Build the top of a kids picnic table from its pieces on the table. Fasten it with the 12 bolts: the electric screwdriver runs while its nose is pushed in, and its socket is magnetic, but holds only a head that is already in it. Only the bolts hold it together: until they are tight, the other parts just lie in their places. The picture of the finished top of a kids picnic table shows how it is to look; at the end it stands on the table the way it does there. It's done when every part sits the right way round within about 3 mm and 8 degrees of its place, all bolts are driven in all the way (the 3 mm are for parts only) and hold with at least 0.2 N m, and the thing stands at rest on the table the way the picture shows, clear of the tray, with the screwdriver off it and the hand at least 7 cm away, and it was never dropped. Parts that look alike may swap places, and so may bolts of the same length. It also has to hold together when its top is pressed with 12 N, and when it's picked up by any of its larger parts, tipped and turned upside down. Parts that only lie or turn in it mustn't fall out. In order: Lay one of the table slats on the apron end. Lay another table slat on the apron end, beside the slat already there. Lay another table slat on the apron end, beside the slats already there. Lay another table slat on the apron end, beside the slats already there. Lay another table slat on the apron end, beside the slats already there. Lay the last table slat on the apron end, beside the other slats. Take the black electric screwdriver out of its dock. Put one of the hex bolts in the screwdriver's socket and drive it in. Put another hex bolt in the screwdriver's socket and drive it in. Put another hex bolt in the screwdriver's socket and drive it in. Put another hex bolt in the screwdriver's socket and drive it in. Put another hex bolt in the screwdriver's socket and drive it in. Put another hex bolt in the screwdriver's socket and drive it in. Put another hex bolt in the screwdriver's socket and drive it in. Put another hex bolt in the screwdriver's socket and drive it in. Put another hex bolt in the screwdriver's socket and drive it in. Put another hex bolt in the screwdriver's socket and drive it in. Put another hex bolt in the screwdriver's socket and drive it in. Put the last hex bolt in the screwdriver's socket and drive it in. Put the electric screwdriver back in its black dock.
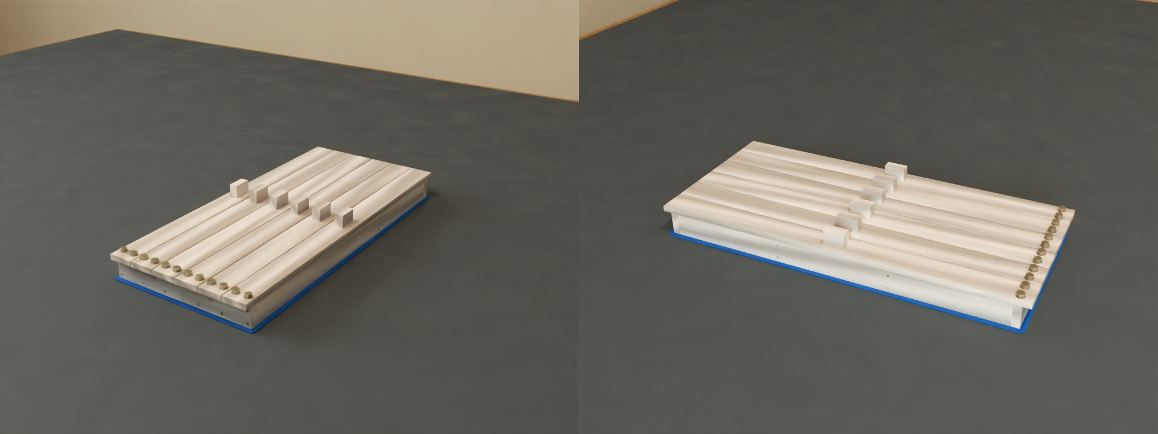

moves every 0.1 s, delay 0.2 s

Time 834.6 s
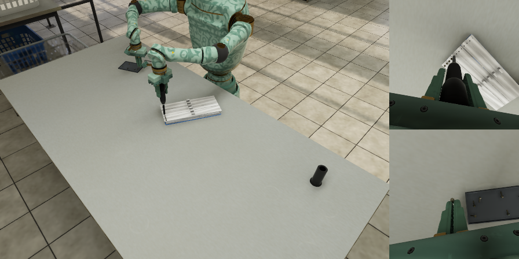C545 R413732623499600498403500523002e406667695 L459706517502600497571501571034e527663538

R522493454477471498500
R522494455477472495500
R522494455478472492500
R522493456479472490500
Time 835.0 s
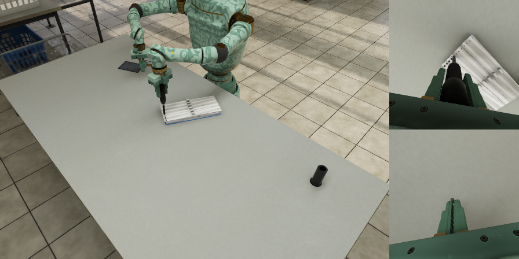C545 R421729604506595468402500482002e406672692 L459706517502600497571501571034e527663538

R522492456479471488500 L501504500
R521493460481473487500
R519493467485478488500
R515494475488483490500
